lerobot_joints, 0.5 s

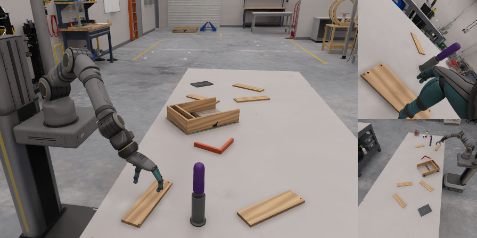R joints 29 52 -16 75 57 31 -66, 548 -330 67, 0 0 -100, 97 -24 0, 75, tips 12 -6 105, 17 84 105, 4 81 105. Torso joints 506. Base. Camera 780 -1034 607, -17 90 -40, 98 18 -1
{"j1.pos": 29.1, "j2.pos": 51.8, "j3.pos": -16.1, "j4.pos": 74.6, "j5.pos": 57.1, "j6.pos": 30.6, "j7.pos": -66.0, "grip.pos": 94, "thumb_x.pos": 12.5, "thumb_y.pos": -5.7, "thumb_z.pos": 104.6, "index_x.pos": 17.3, "index_y.pos": 84.2, "index_z.pos": 105.0, "middle_x.pos": 3.6, "middle_y.pos": 80.5, "middle_z.pos": 105.3, "t1.pos": 505.7, "forward.pos": 0.0, "left.pos": 0.0, "turn_left.pos": 0.0}

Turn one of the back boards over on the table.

{"j1.pos": 29.1, "j2.pos": 51.8, "j3.pos": -16.2, "j4.pos": 74.6, "j5.pos": 57.1, "j6.pos": 30.6, "j7.pos": -65.9, "grip.pos": 75, "thumb_x.pos": 12.5, "thumb_y.pos": -10.6, "thumb_z.pos": 103.4, "index_x.pos": 12.3, "index_y.pos": 89.1, "index_z.pos": 103.9, "middle_x.pos": 4.7, "middle_y.pos": 36.6, "middle_z.pos": 63.2, "t1.pos": 505.8, "forward.pos": 0.0, "left.pos": 0.0, "turn_left.pos": 0.0}
